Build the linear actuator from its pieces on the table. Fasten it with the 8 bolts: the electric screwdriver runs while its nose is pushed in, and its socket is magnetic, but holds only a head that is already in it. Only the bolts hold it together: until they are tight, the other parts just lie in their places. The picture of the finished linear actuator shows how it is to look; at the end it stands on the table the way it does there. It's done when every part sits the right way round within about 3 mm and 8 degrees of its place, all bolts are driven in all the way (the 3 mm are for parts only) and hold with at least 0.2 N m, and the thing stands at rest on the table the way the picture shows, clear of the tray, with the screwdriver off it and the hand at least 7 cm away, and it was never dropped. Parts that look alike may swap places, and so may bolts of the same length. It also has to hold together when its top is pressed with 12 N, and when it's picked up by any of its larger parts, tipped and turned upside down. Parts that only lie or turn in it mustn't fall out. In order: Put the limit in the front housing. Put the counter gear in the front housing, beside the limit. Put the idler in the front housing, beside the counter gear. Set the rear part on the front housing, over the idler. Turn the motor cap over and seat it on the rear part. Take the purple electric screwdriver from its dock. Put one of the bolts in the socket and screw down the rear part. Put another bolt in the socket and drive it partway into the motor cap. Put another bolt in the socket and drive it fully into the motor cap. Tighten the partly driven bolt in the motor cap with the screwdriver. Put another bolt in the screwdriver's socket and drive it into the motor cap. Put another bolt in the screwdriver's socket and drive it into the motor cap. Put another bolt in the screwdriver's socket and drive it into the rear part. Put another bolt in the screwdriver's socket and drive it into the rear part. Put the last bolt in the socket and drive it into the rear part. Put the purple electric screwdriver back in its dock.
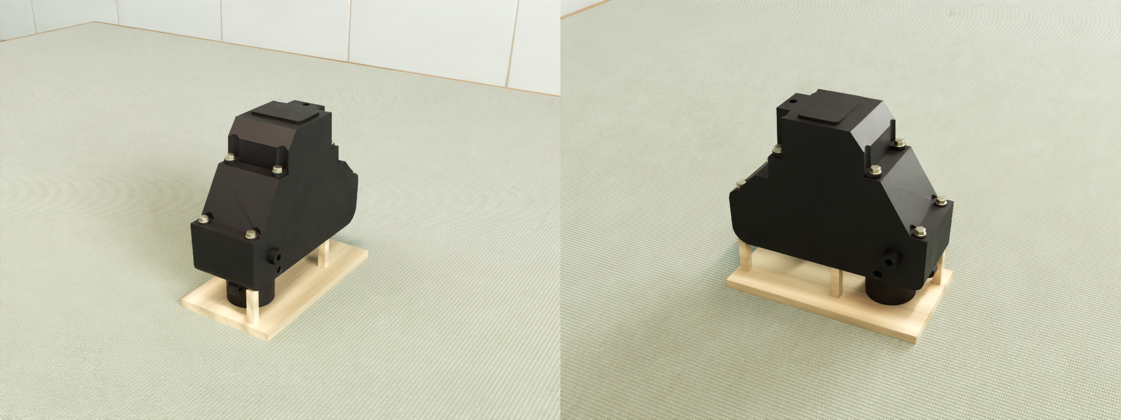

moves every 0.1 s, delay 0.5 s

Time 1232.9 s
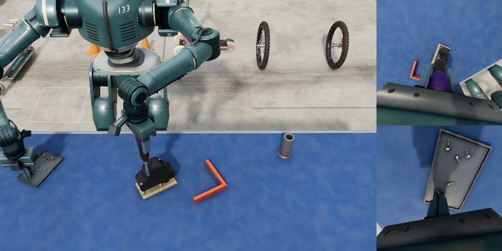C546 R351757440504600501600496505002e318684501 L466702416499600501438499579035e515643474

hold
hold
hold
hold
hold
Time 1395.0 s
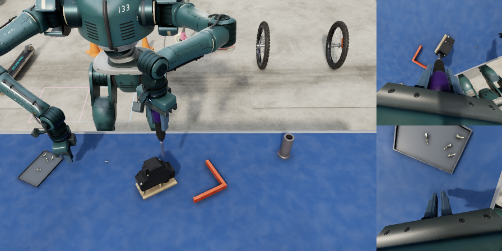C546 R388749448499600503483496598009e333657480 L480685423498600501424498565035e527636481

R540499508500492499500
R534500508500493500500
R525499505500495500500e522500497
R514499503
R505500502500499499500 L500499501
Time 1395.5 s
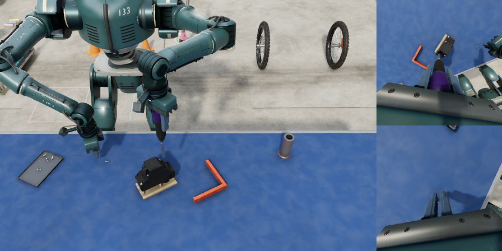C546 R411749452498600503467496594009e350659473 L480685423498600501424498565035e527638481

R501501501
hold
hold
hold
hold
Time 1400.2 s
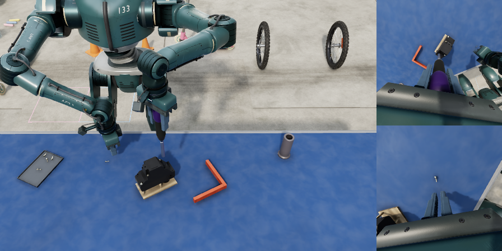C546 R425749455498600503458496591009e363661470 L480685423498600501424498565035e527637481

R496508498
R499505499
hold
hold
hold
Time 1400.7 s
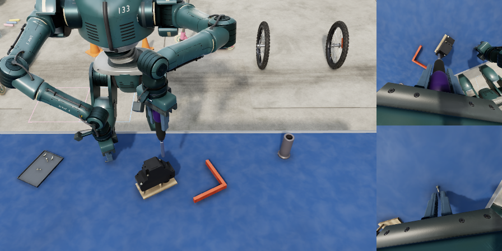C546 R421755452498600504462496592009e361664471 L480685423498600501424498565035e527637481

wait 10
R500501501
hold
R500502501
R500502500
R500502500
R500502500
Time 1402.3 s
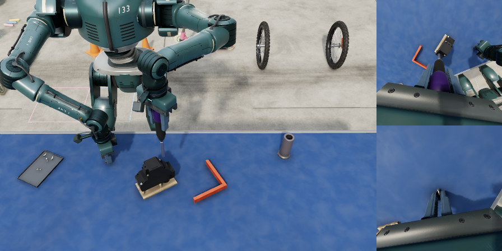C546 R420757452498600504463496593009e360665471 L480685423498600501424498565035e527637481

R500502500
R500502500
R500500500
hold
hold
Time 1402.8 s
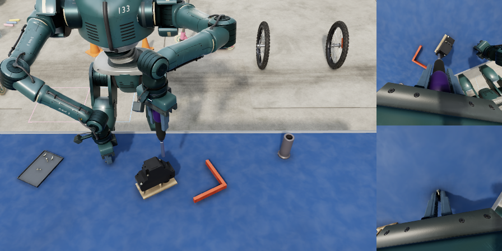C546 R420758452498600504463496593009e361666471 L480685423498600501424498565035e527637481

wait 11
R500500500500500500497
hold
R500500500500500500497
hold
hold
hold
hold
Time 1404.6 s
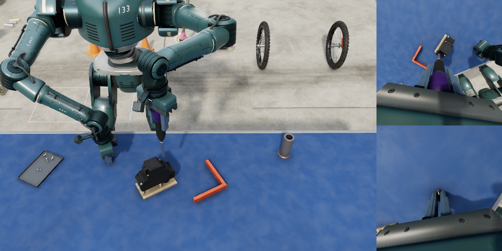C546 R420758452498600504463496593003e361666471 L480685423498600501424498565035e527637481

hold
hold
hold
hold
hold
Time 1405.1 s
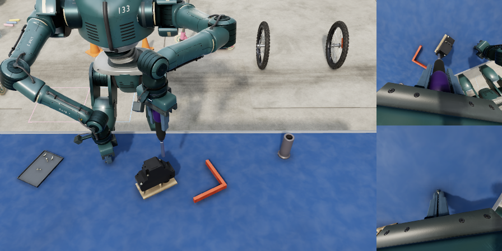C546 R420758452498600504463496593001e361666471 L480685423498600501424498565035e527637481

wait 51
R500498500 L498499500
R500494500 L493499500500499500500
R499488500499499501500 L482498500500497500500
R496484498498498501500 L470497500500495500500
R488483494495495501500 L460497498500494500500
R480486491493491502500 L454498497500493500500
R475490488491488503500 L452499498500493500500
R472493485489487503500 L453499499499492500500
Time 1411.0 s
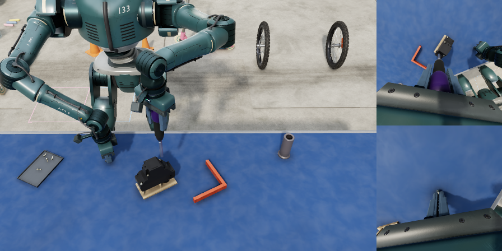C546 R420756452498600503462496593002e360666471 L478685423498600501423498564035e526637481

R472494485489487503500e481486505 L454497499499492500500
R472495485489487504500 L454496499500493500500e460495493
R473494485489487504500e481488506 L453496499500493500500
R473494486489487503500 L453497498500492500500
R476493486488487503500e477497510 L454494498499492500500
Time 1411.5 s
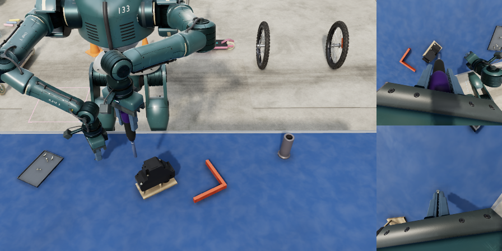C546 R411749447495599490449506586002e353659472 L455684423498600501416498554035e511635474

R479497488487488504500e477507511 L456498499500493500500
R486496487486490504500 L460498497500494500500e453504506
R491496488486491503500e486510507 L467499498499495500500
R493496489485492503500e486514508 L479500499499496500500e471506507
R493492488485492503500 L490497499
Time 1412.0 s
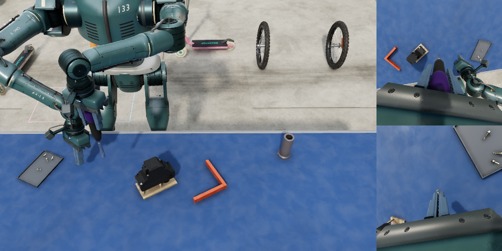C546 R396745438494595468429518568002e342652475 L429683422498600501409498541035e488633471

R494493489485491504500 L497499500
R494496489485491504500 L500502500
R495494489485492504500e489514508
R498493491485493505500e491518508 Le500499501
R504492493486496507500
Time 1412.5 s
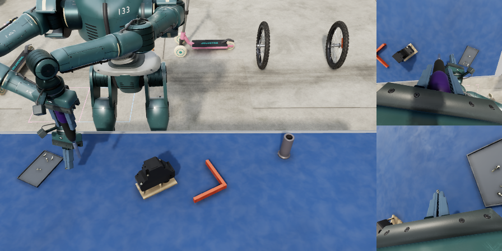C546 R390741431496582443416529547002e332657480 L412682421498600500405498531035e465635474

R512490493486498509500
R517490495486500511500
R519488495486502511500
R521488496487502511500
R522488496487502512500
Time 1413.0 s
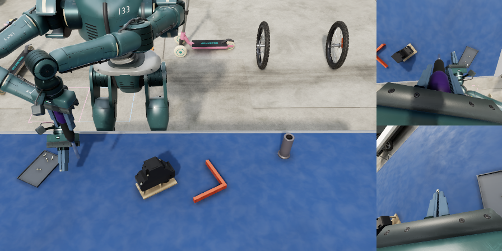C546 R389737426500563422408530525002e328663484 L412682421498600500405498531035e464635474

R521487496487502512500
R521486497487502512500
R519488497488502511500
R517491498489501509500
R510494499493500505500
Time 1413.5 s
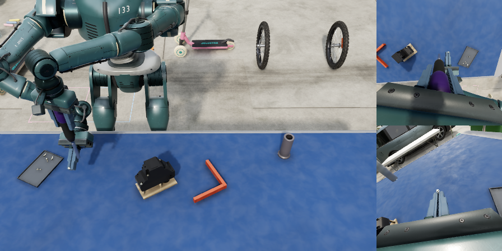C546 R399731424488540409403517520002e341669477 L412682421498600500405498531035e464635474

R504497499497500502500
hold
hold
hold
R500500500
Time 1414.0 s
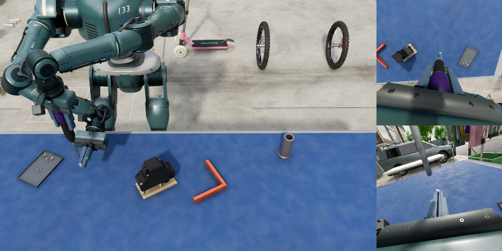C546 R410725423480516403402502521002e359674473 L412682421498600500405498531035e464635474

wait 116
L500501500
L500504501
L501509501
L501513501
L501513501
L500511501
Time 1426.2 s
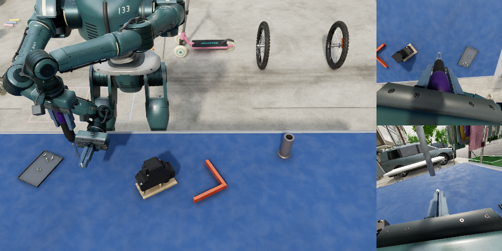C546 R410724423479515403402501521002e360674473 L412683421498600500405498531035e464635474

L500508500
L500505500
L500503500
L500502500
L500501500500504500500
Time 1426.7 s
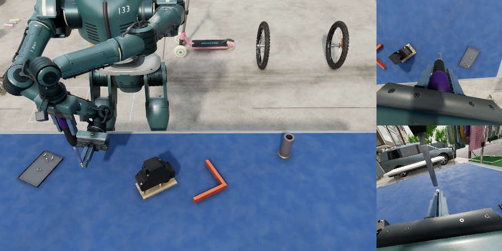C546 R410724423479515403402501521002e360674473 L412689422498600500405498531035e466637473

L499500500500509500500
L499500500500520500500
L500500501500531500500
L500500500500536500500
L500500500500537500500
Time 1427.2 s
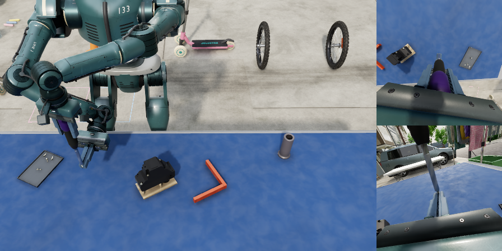C546 R411724423479515403402501521002e360674473 L412691422498600500405498531035e467639472

L500500501500537500500
L500500501500538500500
L500500501500537500500
L501499501500536500500
L501499501500527500500
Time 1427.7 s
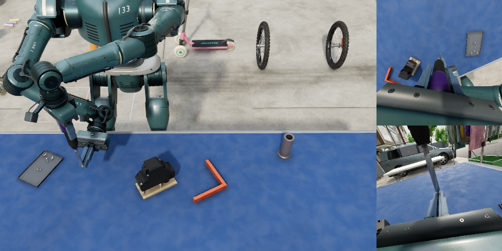C546 R411724423479515403402501521002e360674473 L411691421498600502432498573035e466639472

L500499501500515499500
L499499500500500499500
L499499500500489500500
L500499500500489500500
hold
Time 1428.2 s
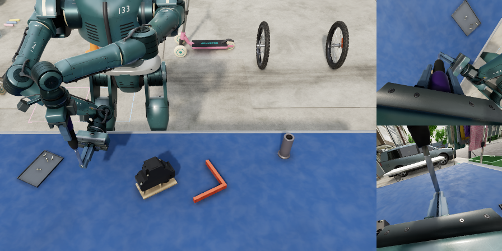C546 R411724423479515403402501521001e360674473 L410692422499600502494498600035e467640472

hold
hold
hold
hold
hold
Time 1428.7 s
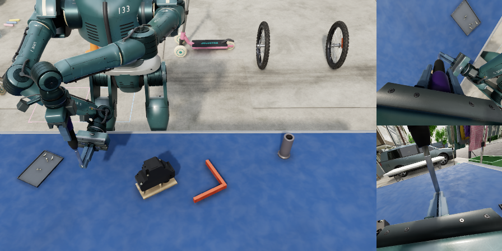C546 R410724423479515403402501521001e360674473 L410692422500600502490497599035e467640472

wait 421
R500500500500500500514
R500500500500500500508
hold
hold
hold
R501500502 L500498500
R501500505 L501495500
R500501511500501500500 L503490501500499500500
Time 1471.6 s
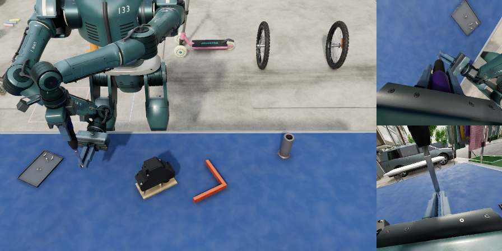C546 R410724423479515403402501521009e360674473 L410692422500600502489498599035e467640472

R499503517501502499500 L506486501500498500500
R496505516503504496500 L517486501500495500500
R490506511505507493500e495504502 L529489501500491500500
R487507507507510490500 L539494500500489500500
R485507504508511489500 L543497502500488500500
R483508503509511489500 L544498503500487500500
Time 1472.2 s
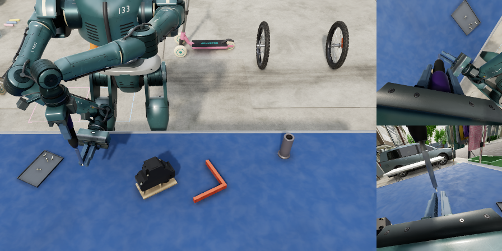C546 R411725426478515404402501522009e360675473 L411689422500600503488497599035e467639472

R483507503509511488500 L544498503500487500500
R484506503509512488500 L544499503501487500500
R484507502509512489500 L545499504501487500500
R484508502509511489500 L545498504500487500500
R484507503508511489500 L545498503500487499500
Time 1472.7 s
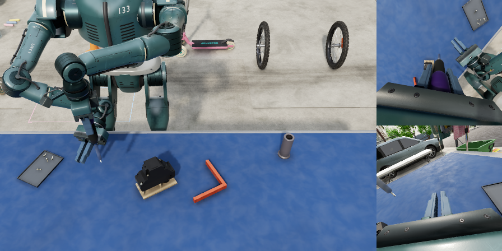C546 R404728431467531411408513538009e356678475 L429686422499600502470498595035e485636470

R484507504508512488500 L545498501501487499500
R484508504509512488500 L545498501501487500500e531498514
R484507504509512489500 L542500501500488500500
R485507504509511489500 L538503501500489500500
R484507504509511488500 L527509500500492500500
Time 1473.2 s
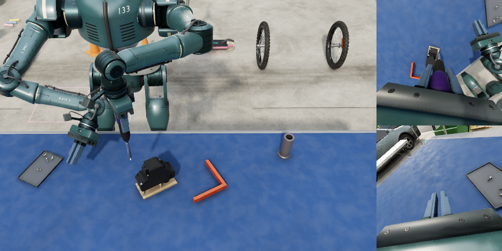C546 R395732432459551424422523558009e348679478 L452686423498600501449498586035e509636473

R484506504509512488500 L514513500500496500500
R485506505509512489500 L505510500
R485506505508511489500e485496509 L502505499
R485506505508511488500
R485507504509512488500
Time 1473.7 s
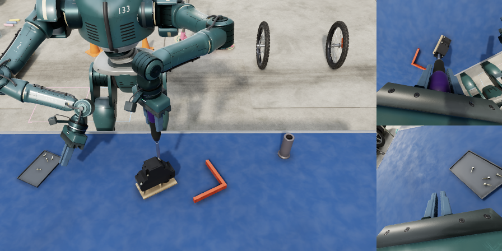C546 R385737434459573446445527579009e339681482 L477687424498600501429497571035e525637480

R485508505509512489500
R486507505509511489500
R487506505509511488500
R487506505509511488500
R487506504508511489500
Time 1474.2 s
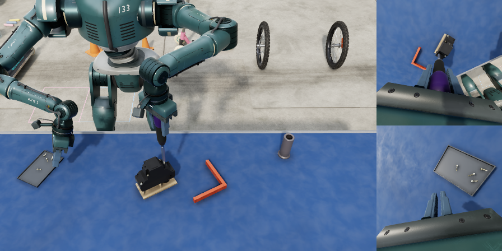C546 R376741437467589468470522593009e330680488 L480691424498600501428498569035e528639482

R488504503508512489500
R489503503508511489500
R490504503507509490500
R492503502505506493500
R497501501503503497500
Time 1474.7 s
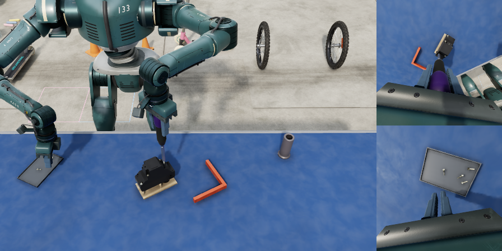C546 R369746440482597488492511599009e323680494 L480691424498600501428498569035e528639482

R499501501
R500500500500501500500
R500500500
hold
hold
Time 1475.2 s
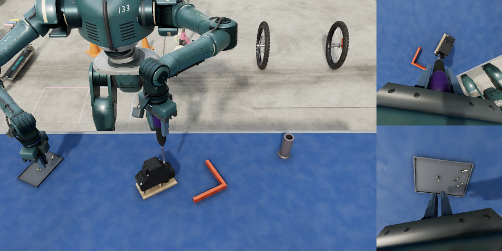C546 R363748442500600503511497599009e319680498 L480691424498600501428498569035e528639482

hold
hold
hold
hold
hold
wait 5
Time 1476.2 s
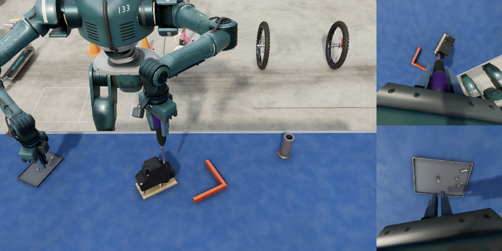C546 R363748442500600503512497599009e319680498 L480691424498600501428498569035e528639482

hold
hold
hold
hold
hold
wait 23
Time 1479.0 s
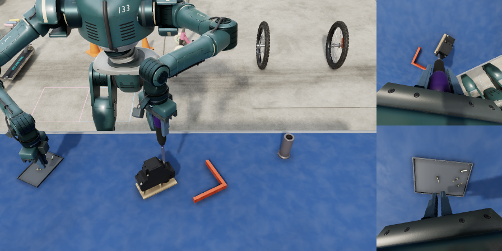C546 R363748442500600503512497599009e319680498 L480691424498600501428498569035e528639482

hold
hold
hold
hold
hold
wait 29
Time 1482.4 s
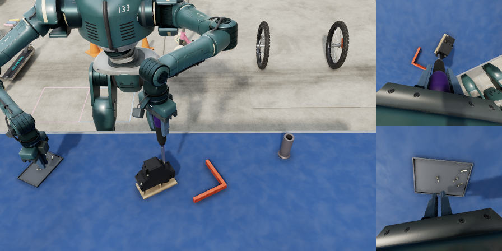C546 R363748442500600503512497599009e319680498 L480691424498600501428498569035e528639482

hold
hold
hold
hold
hold
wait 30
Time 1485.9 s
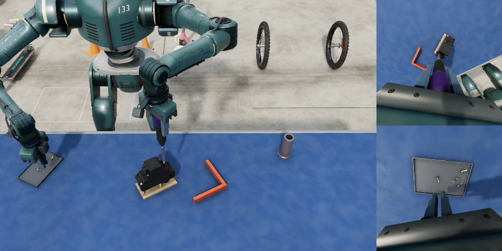C546 R363748442500600503512497599009e319680498 L480691424498600501428498569035e528639482

hold
hold
hold
hold
hold
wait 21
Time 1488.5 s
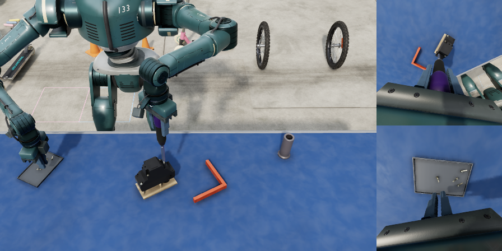C546 R363748442500600503512497599009e319680498 L480691424498600501428498569035e528639482

hold
hold
hold
hold
hold
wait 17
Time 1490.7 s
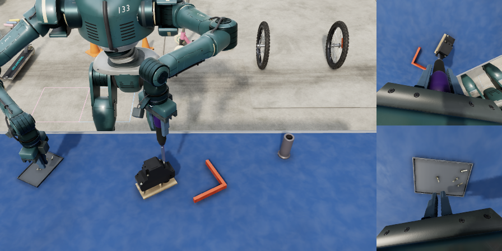C546 R363748442500600503512497599009e319680498 L480691424498600501428498569035e528639482

hold
hold
hold
hold
hold
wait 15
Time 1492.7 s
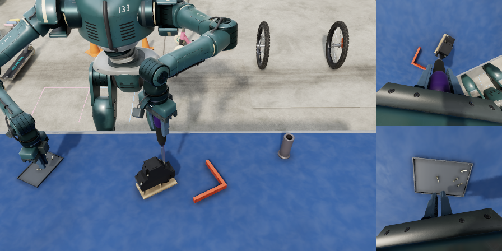C546 R363748442500600503512497599009e319680498 L480691424498600501428498569035e528639482

hold
hold
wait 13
L500499500
L500500500
L500502499
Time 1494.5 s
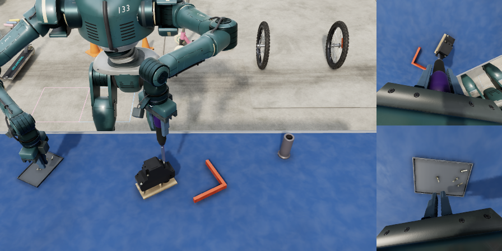C546 R363748442500600503512497599009e319680498 L480691424498600501428498569035e528639482

L500503499
L500503500
L500504500
L500504500
L500504500
L500504500
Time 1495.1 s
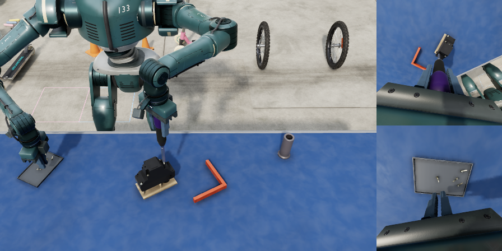C546 R363748442500600503512497599009e319680498 L480692423498600501428498569035e528639481

L500504500
L500503500
L500503500
L500503500
L501502500
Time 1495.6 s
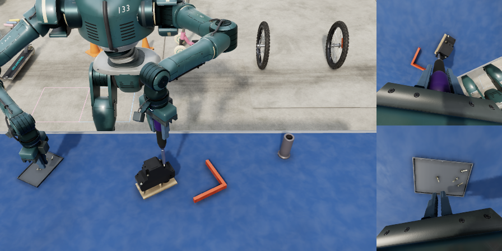C546 R363748442500600503512497599009e319680498 L480694423498600501428498569035e528640481

L500502501
L500502501
L500499500
hold
hold
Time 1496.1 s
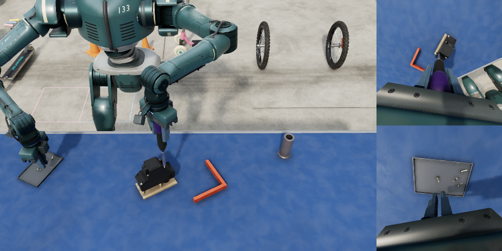C546 R363748442500600503512497599009e319680498 L480697423498600501428498569035e529641481

hold
hold
hold
hold
hold
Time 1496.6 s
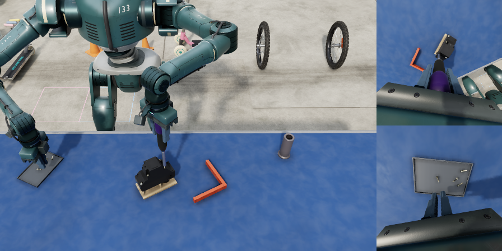C546 R363748442500600503512497599009e319680498 L480697423498600501428498570035e529642481

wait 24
L499500500
L499500501
L499500502
hold
L500499500
hold
hold
L500500500
L500501501
L500501501
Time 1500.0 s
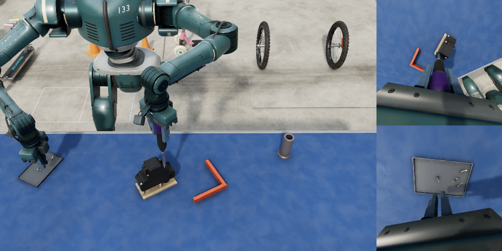C546 R363748442500600503512497599009e319680498 L480697424498600501428498570035e529642481

L500502500
L500502500
L500502500
L500502500
L500502500
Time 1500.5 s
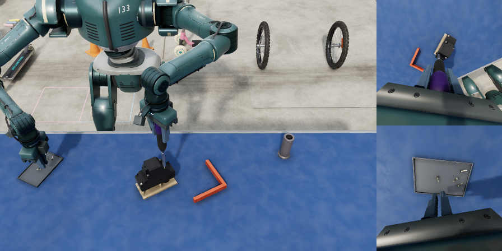C546 R363748442500600503512497599009e319680498 L480698423498600501428498570035e529642481

hold
L500502500
hold
hold
L500499500
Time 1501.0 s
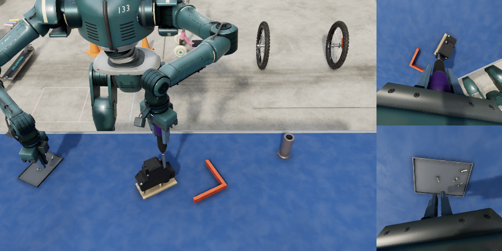C546 R363748442500600503512497599009e319680498 L480699424498600501428498570035e529643481

hold
hold
hold
hold
hold
hold
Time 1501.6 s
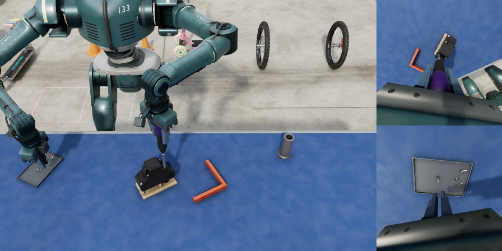C546 R363748442500600503512497599009e319680498 L480699423498600501428498570035e529643481

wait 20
L500502500
L500504501
hold
hold
L500503500
hold
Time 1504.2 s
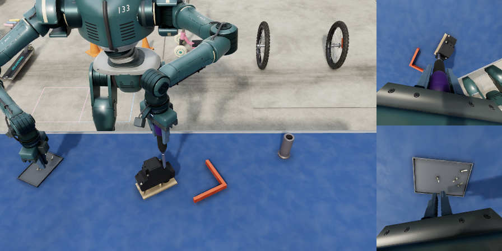C546 R363748442500600503512497599009e319680498 L480699423498600501428498570035e529643481

hold
L500505500
L500506500
hold
L500505500
